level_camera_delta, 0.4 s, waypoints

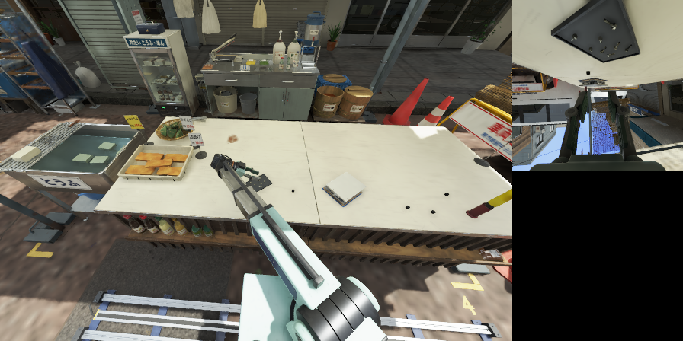R 1 754 635, 87 49 1, -1 0 100, 34. Base. Head 3 48. Camera 858, 0 75 67, 100 0 0

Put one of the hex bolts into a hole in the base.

R501500500501500500500 B499518500
